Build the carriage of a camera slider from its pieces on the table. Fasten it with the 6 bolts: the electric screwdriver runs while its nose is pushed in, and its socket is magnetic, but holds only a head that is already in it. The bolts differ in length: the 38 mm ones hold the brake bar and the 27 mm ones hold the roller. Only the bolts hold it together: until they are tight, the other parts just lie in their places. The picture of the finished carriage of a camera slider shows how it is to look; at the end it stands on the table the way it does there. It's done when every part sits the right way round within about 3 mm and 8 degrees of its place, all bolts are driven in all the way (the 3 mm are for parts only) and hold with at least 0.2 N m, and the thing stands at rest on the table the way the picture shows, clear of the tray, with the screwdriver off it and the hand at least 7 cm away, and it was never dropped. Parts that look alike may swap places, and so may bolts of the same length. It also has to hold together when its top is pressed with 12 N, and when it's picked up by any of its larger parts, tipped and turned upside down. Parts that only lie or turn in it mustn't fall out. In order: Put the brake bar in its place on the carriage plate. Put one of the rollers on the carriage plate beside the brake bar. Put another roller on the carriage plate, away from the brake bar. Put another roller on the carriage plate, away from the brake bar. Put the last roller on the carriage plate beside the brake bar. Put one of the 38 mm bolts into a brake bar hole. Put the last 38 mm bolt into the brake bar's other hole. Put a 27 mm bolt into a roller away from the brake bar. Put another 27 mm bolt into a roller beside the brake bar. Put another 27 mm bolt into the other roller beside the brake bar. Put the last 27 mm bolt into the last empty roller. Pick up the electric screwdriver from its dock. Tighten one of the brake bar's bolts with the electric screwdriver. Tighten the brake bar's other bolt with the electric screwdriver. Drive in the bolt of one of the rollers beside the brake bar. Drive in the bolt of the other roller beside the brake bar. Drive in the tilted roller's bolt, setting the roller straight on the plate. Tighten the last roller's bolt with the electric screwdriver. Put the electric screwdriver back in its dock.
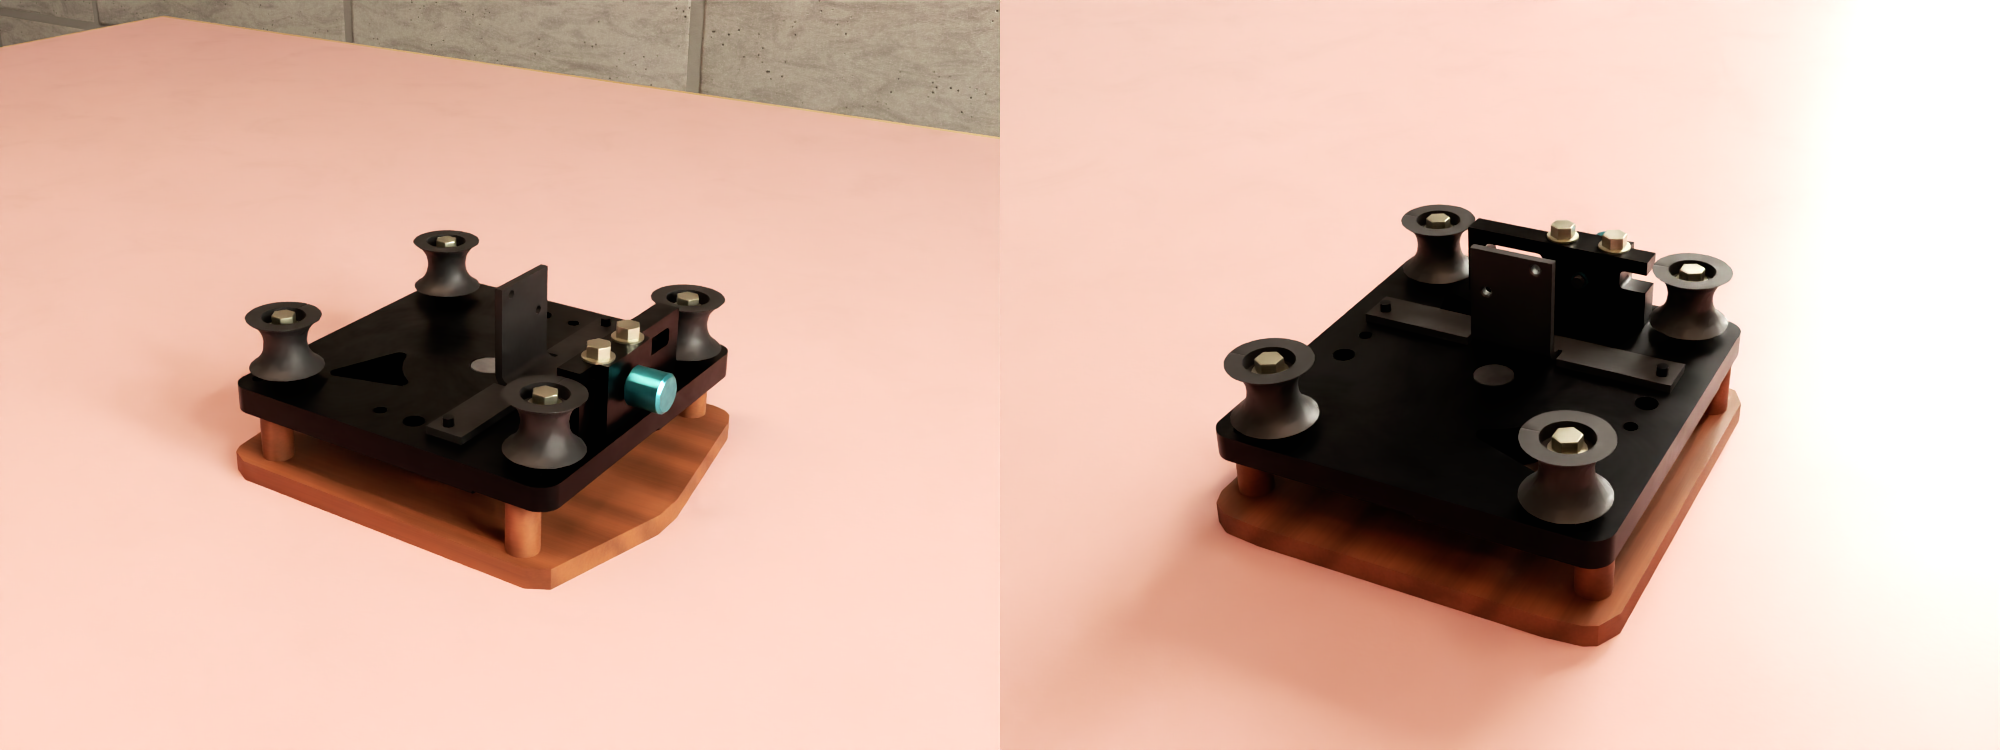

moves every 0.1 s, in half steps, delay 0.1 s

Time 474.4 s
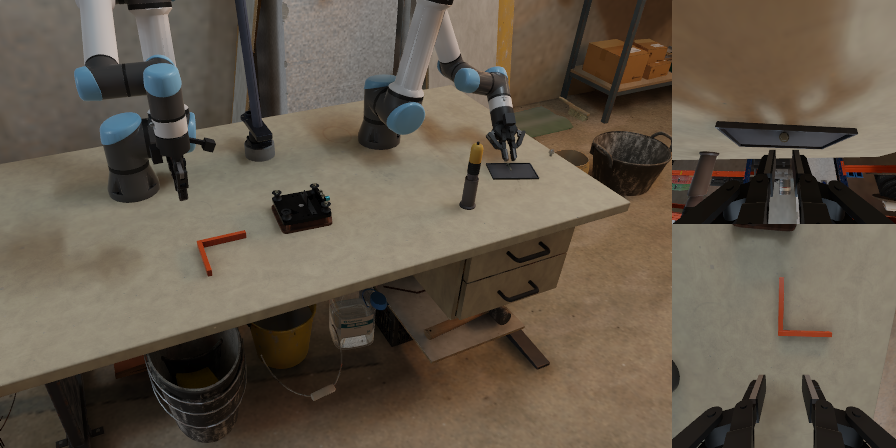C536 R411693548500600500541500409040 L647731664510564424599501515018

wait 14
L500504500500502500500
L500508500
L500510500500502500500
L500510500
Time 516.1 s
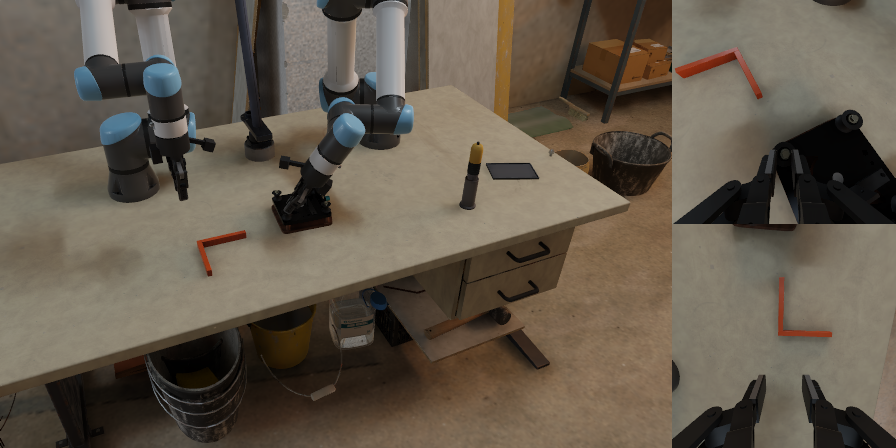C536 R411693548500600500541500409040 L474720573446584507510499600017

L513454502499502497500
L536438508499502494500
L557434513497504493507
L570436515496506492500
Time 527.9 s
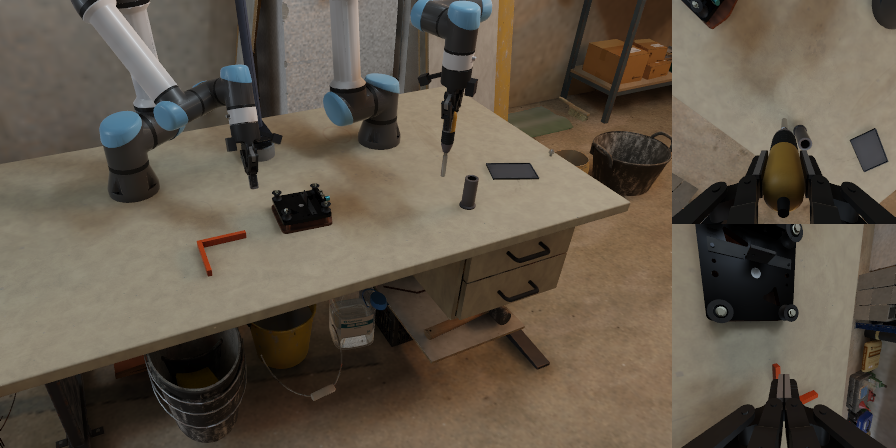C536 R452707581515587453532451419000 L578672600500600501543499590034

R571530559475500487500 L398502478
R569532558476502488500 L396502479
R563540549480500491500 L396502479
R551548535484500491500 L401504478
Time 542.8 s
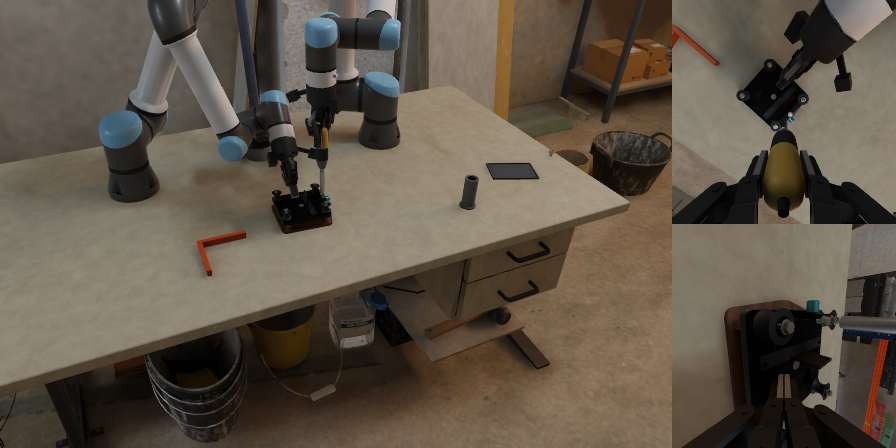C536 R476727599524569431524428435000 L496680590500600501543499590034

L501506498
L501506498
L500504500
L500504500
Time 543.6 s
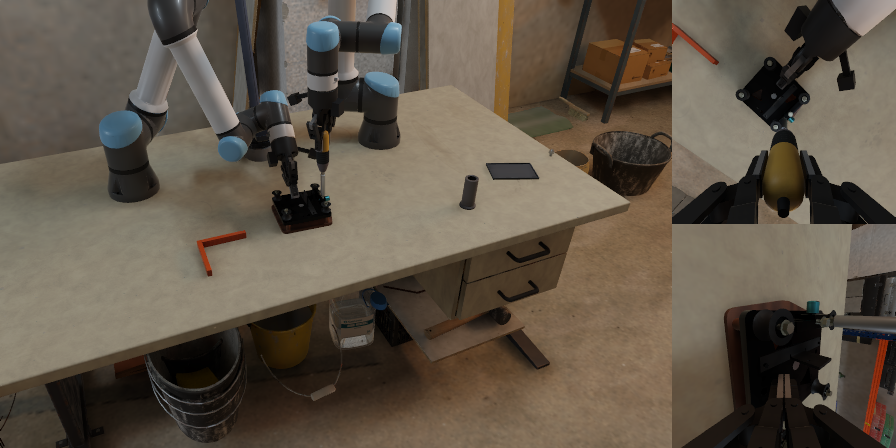C536 R476727599524569431524427435000 L496682590500600500543500590034

hold
L500508500
L502508501
L500504500
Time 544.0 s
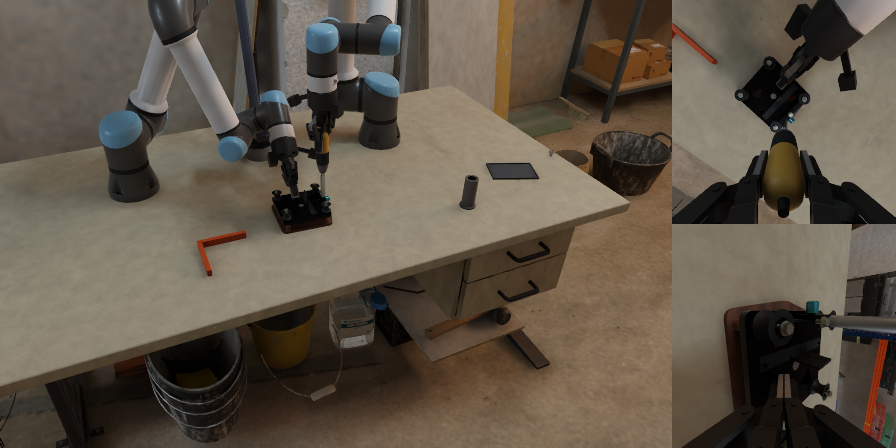C536 R476727599524569431524427435000 L496683590500600501543499590034

R499508502
hold
hold
hold
L502506501
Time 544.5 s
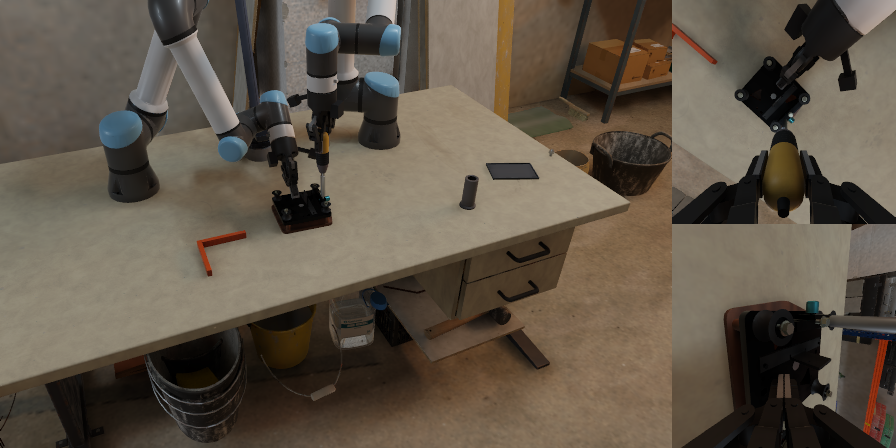C536 R476727599524569431524427435000 L496683590500600501543499590034

hold
hold
L500506500
hold
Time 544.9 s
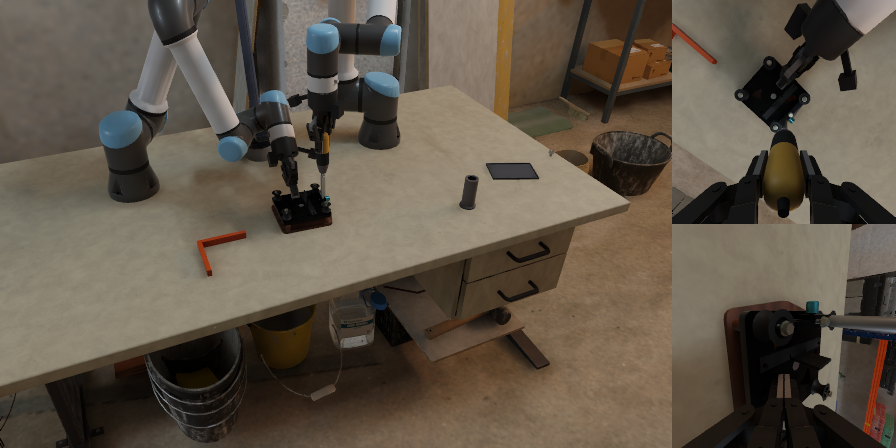C536 R476727599524569431524427435000 L496683590500600500543500590034

hold
hold
L500506500
hold
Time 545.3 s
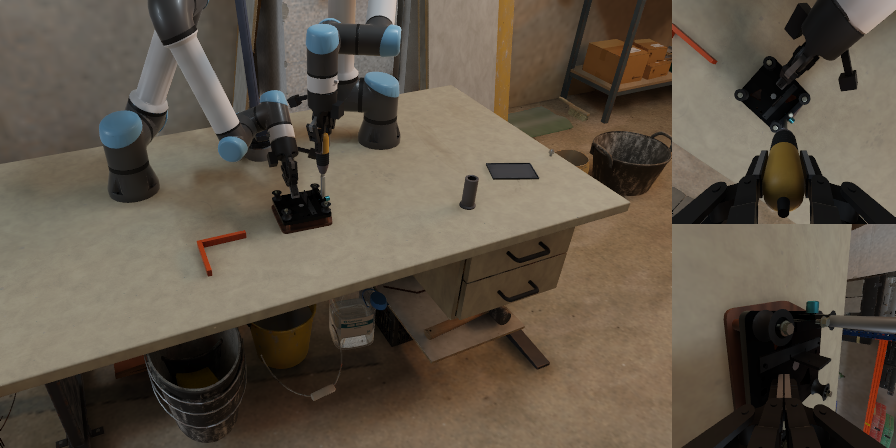C536 R476727599524569431524427435000 L496683590500600501543500590034

L500506500
L502508501
hold
hold
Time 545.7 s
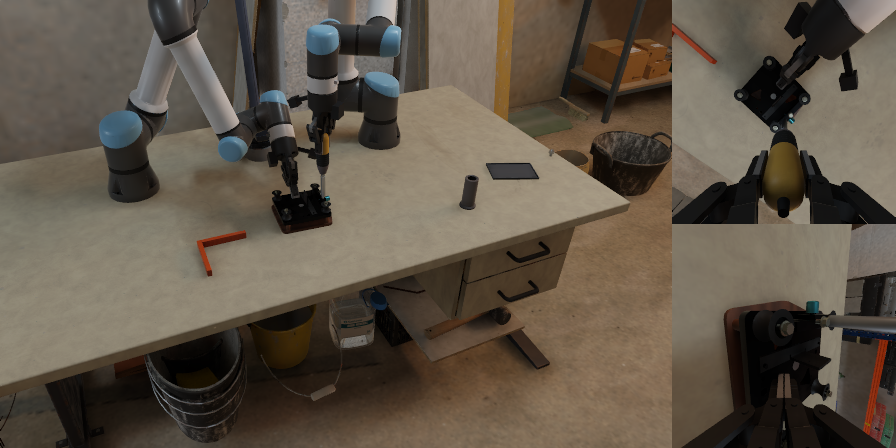C536 R476727599524569431524427435000 L496684590500600501543500590034

L499506502
hold
hold
L500506500
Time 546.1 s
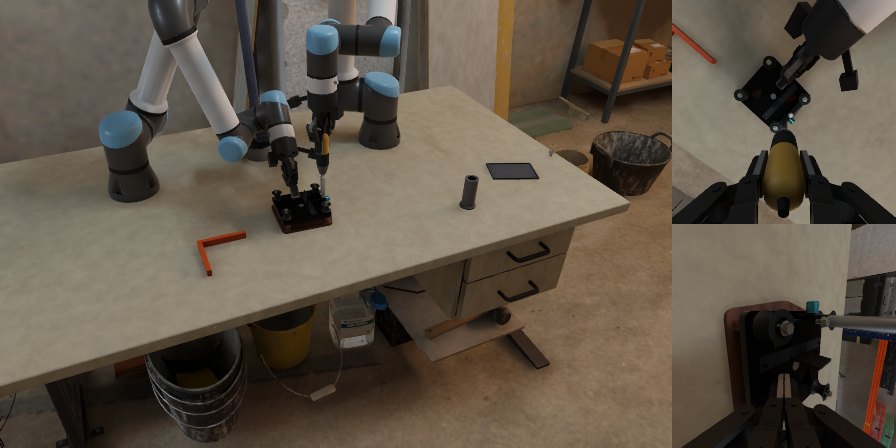C536 R476727599524569431524427435000 L496684590500600500543500590034

L500508500
hold
R499510502
hold
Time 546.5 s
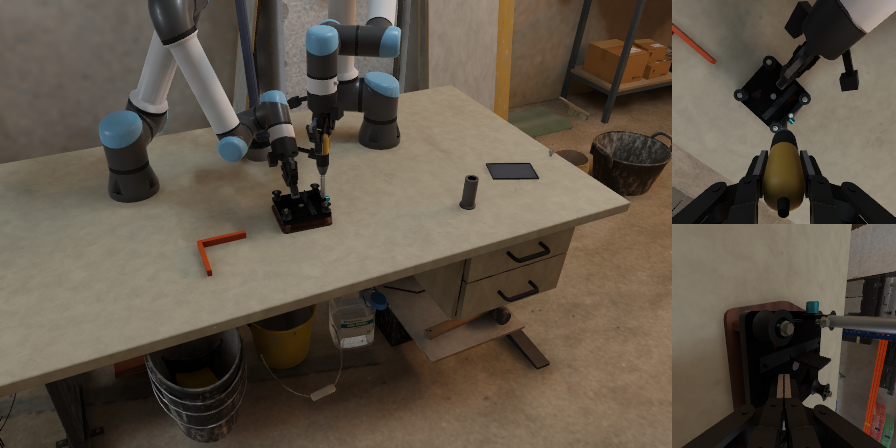C536 R476727599524569431524427435000 L496684590500600501543499590034

R499508502
L502508501
hold
hold
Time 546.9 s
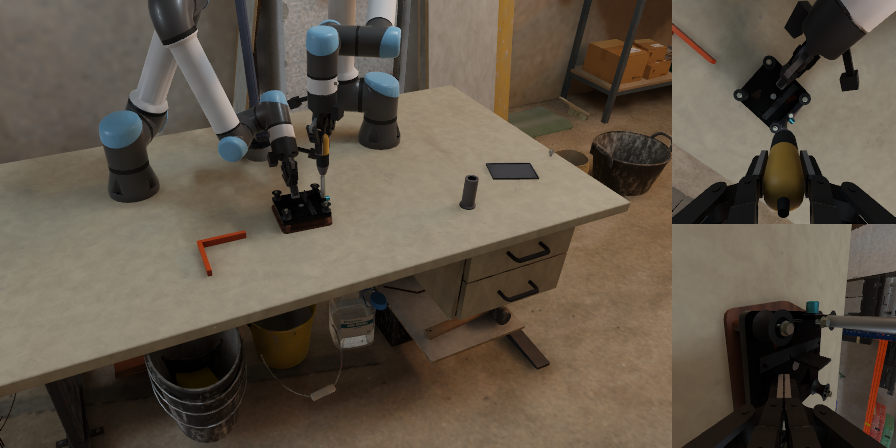C536 R476727599524569431524427435000 L496684590500600500543500590034

hold
hold
L500508500
hold
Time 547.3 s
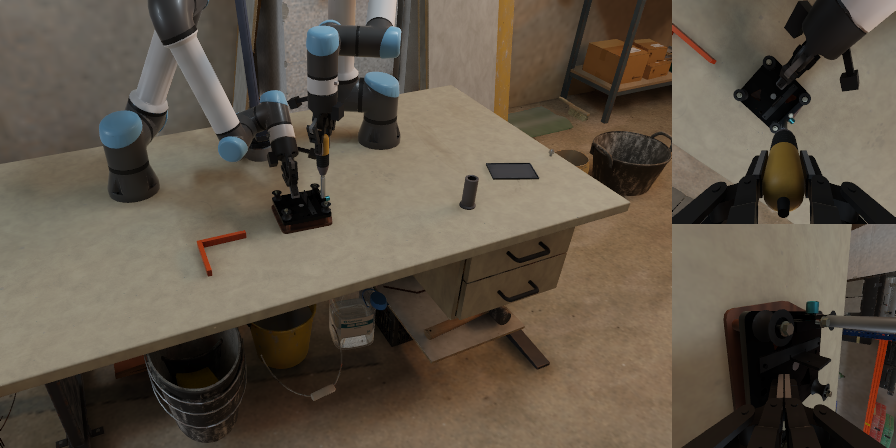C536 R476727599524569431524427435000 L496684590500600500543500590034

L499508502
hold
hold
L500508500
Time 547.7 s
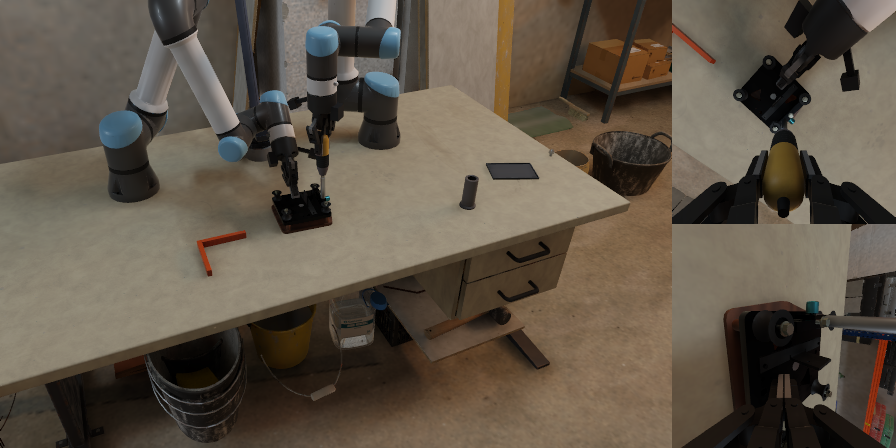C536 R476727599524569431524427435000 L496685590500600500543500590034

hold
hold
hold
L501508503
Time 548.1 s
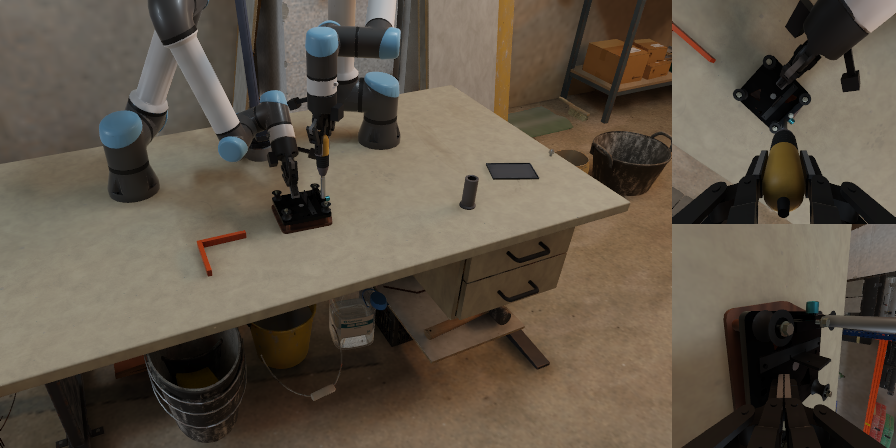C536 R476727599524569431524427435000 L496685590500600501542499591034

L499508502500502500500
hold
hold
hold
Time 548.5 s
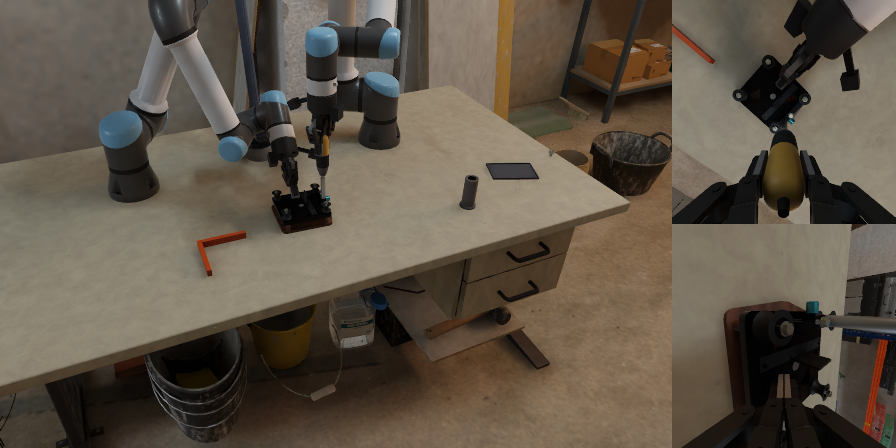C536 R476727599524569431524427435000 L496685590501600501543499590034

hold
hold
hold
hold
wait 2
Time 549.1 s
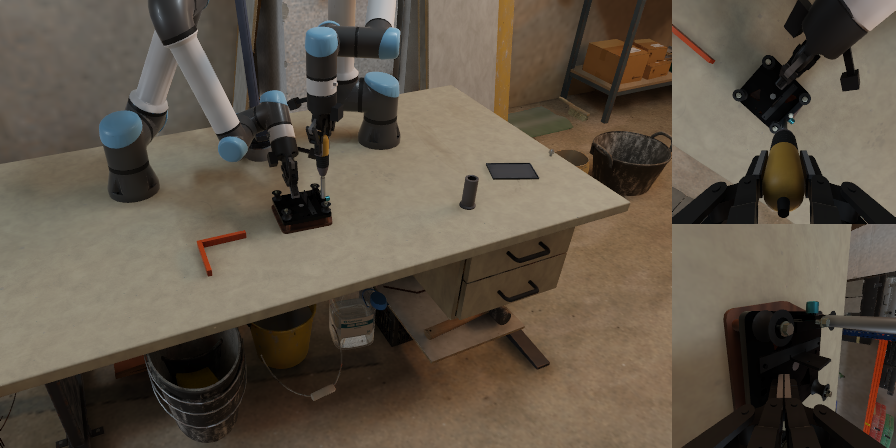C536 R476727599524569431524427435000 L496685590501600501543499590034

hold
hold
hold
L502506501
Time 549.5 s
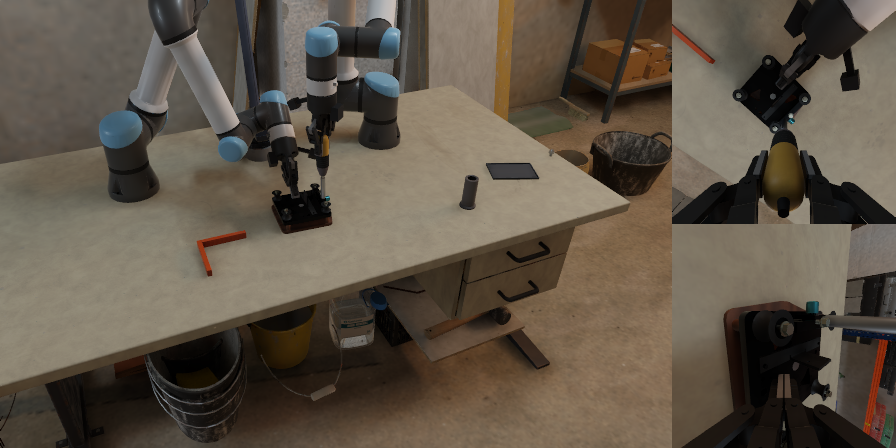C536 R476727599524569431524427435000 L496685590501600501544499590034

L500490500
L499470502
L492464512
L485462521
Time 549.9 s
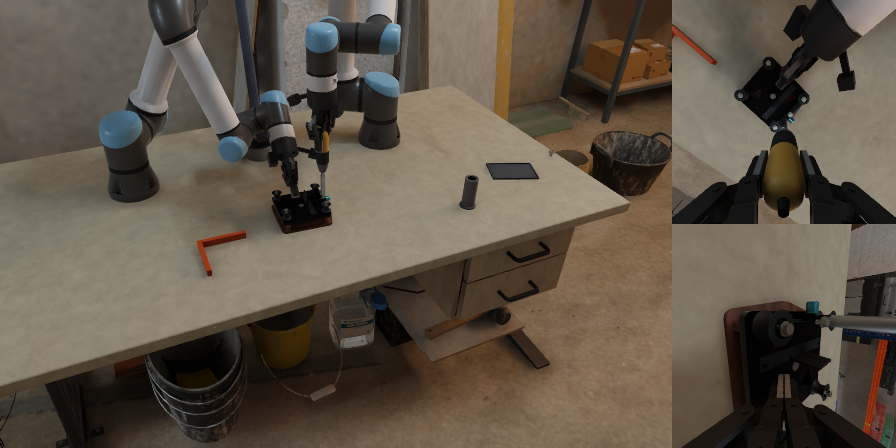C536 R476727599524569431524427435000 L496681591500600501544499590034

L483480525
L485496526
L489502516
hold
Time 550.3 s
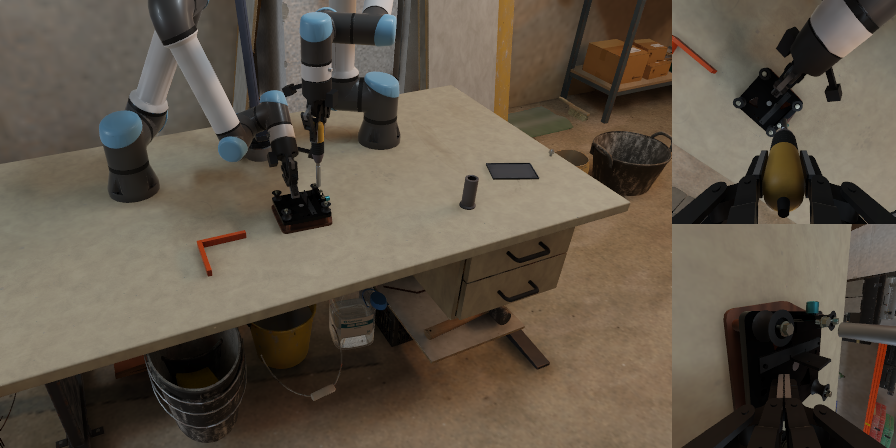C536 R476727599524569431524427435000 L492678596500600501544499590034

L500498500
hold
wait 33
L504502498
L508506496
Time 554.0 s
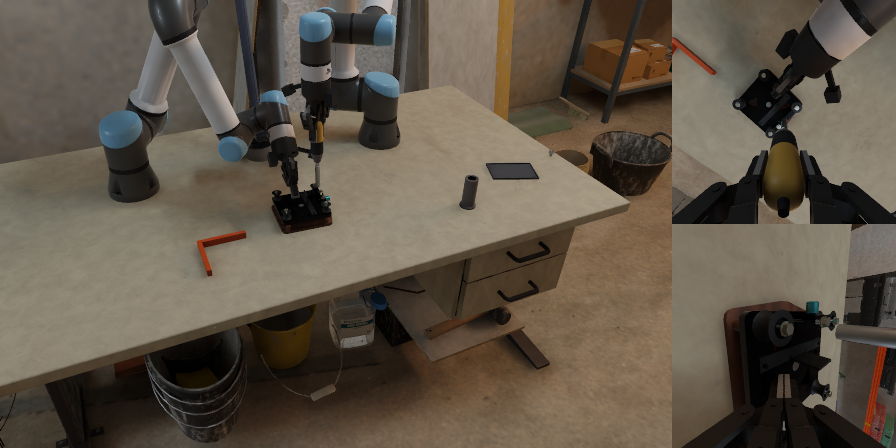C536 R476727599524569431524427435000 L492678596500600501544499590034

L509508497
L509508497
L507508497
L504506498
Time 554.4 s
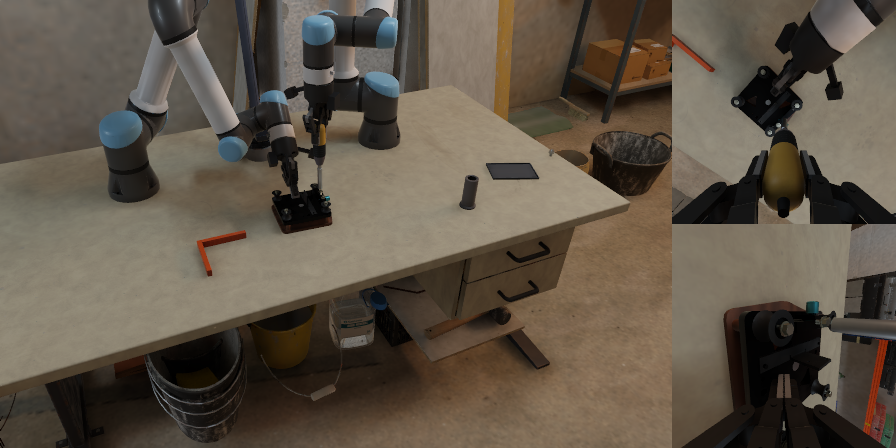C536 R476727599524569431524427435000 L494680595500600501544499590034

L503506499
L503506499
L500506500
L500508500
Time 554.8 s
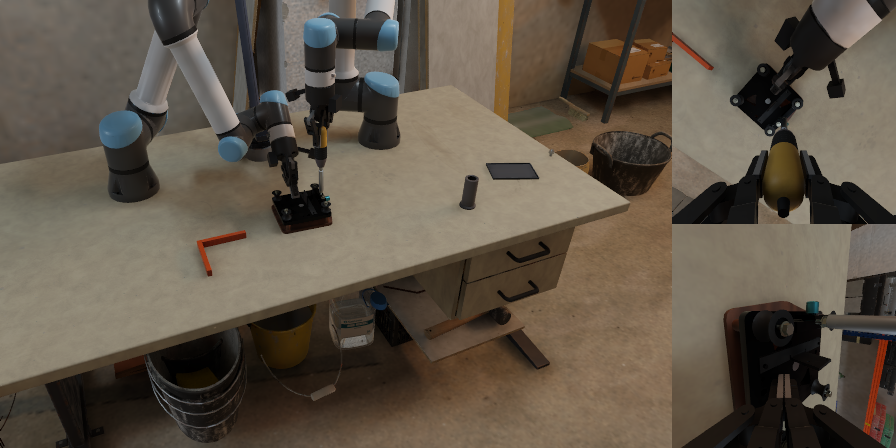C536 R476727599524569431524427435000 L495681595500600500544500590034

L500508500
L502508501
L501510503
hold
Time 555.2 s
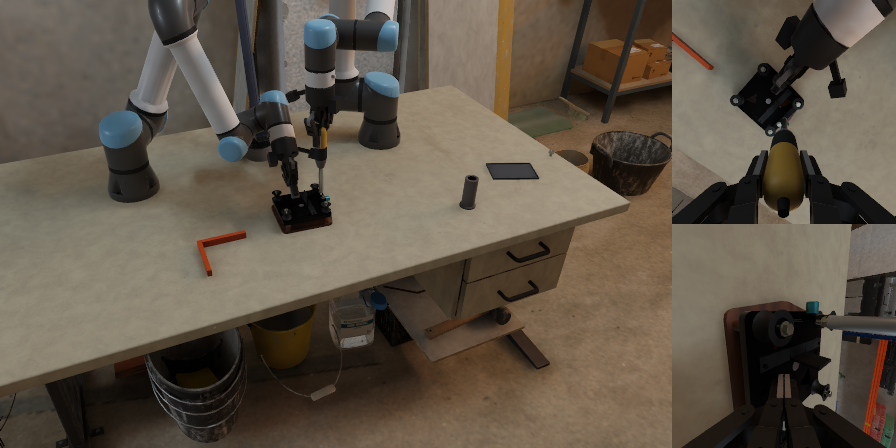C536 R476727599524569431524427435000 L495682595500600500544500590034

L501508503
L502510501
hold
hold
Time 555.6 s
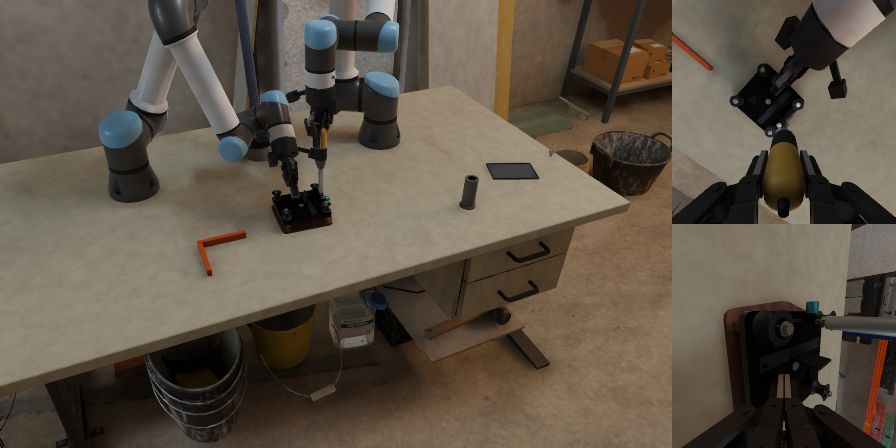C536 R476727599524569431524427435000 L495682595500600501544500590034

hold
L502506501
hold
L502506501
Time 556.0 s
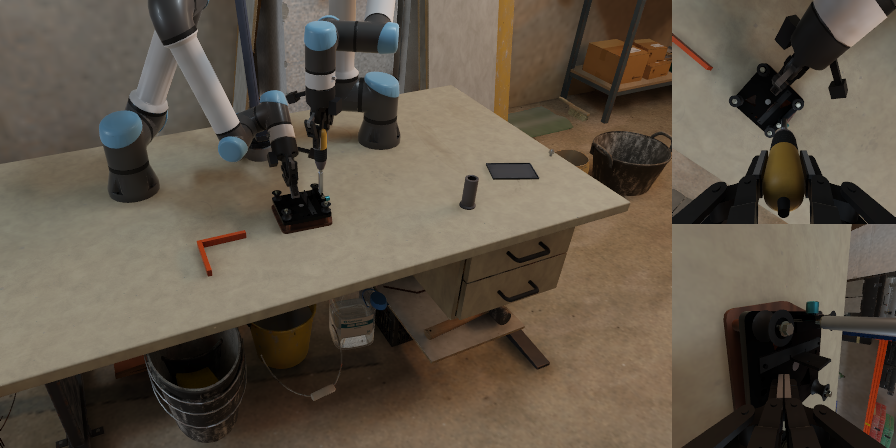C536 R476727599524569431524427435000 L495683595500600501544500590034

hold
L500508500
hold
L501506503
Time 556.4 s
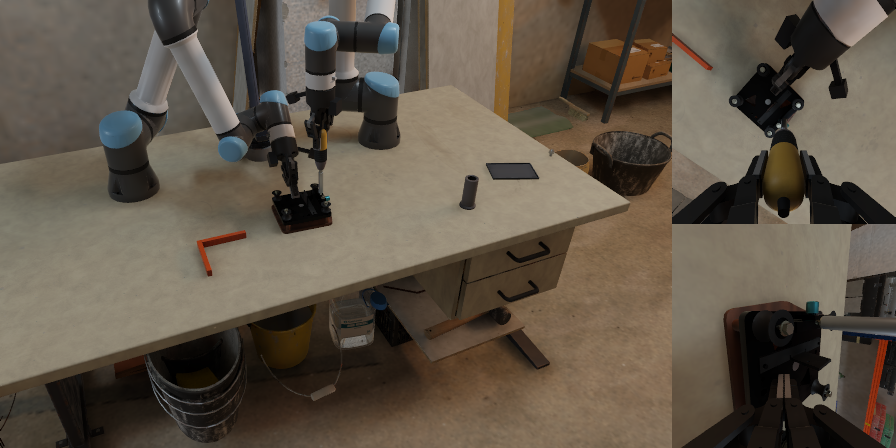C536 R476727599524569431524427435000 L495683595500600501544500590034

hold
hold
hold
L502506501
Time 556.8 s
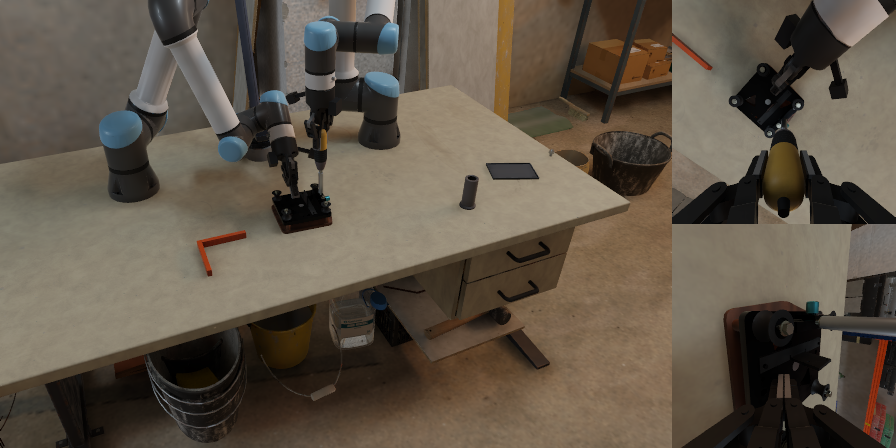C536 R476727599524569431524427435000 L495683595500600500544500590034

hold
L500508500
hold
hold
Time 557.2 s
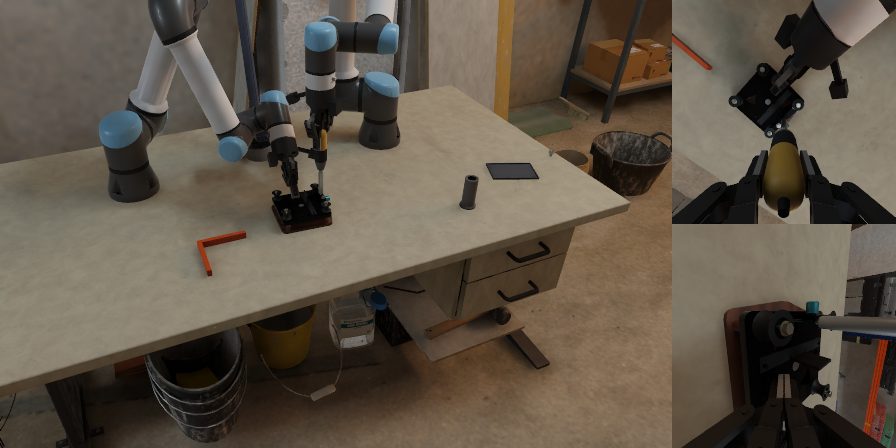C536 R476727599524569431524427435000 L495684595500600501544500590034

L502506501
L502508501
hold
L502508501
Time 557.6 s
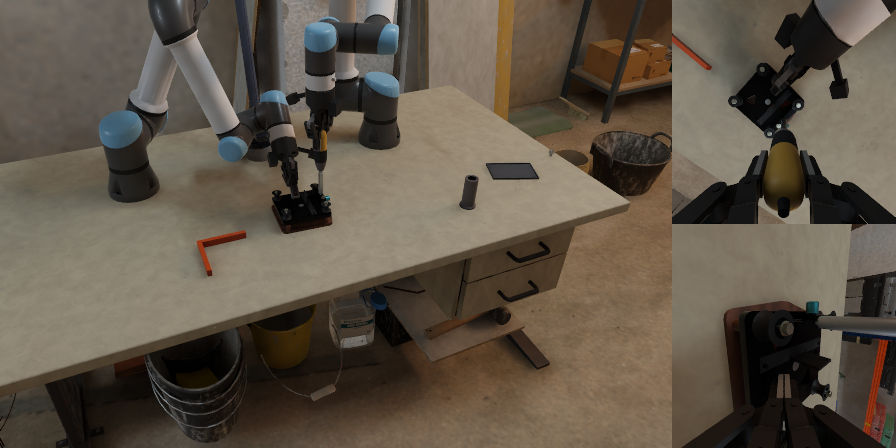C536 R476727599524569431524427435000 L495684595500600501544500590034

hold
hold
hold
L502508501
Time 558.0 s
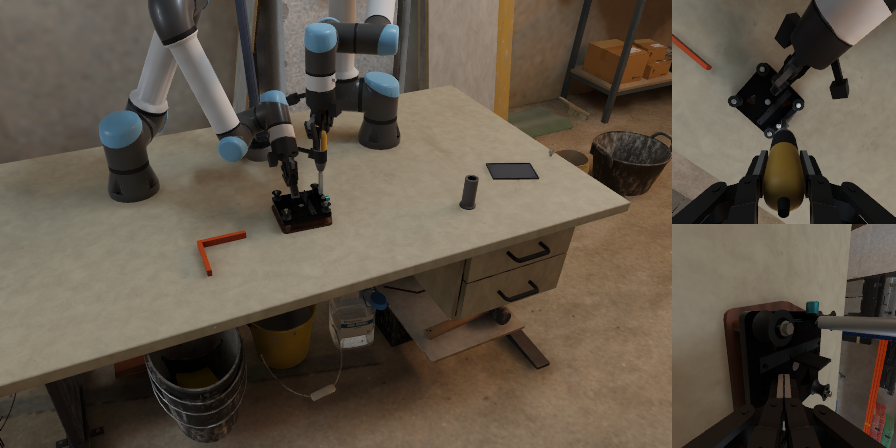C536 R476727599524569431524427435000 L495684595500600501544500590034

hold
L500508500
hold
L499508502
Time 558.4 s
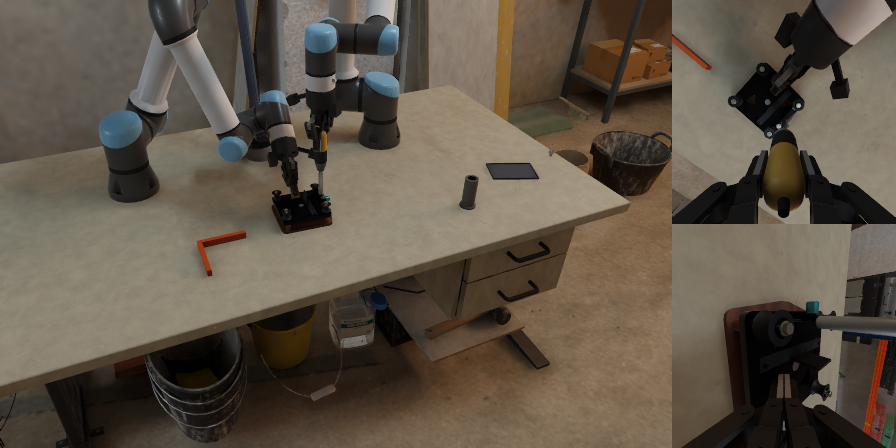C536 R476727599524569431524427435000 L495684595500600501544500590034

hold
L502508501
hold
L502508501
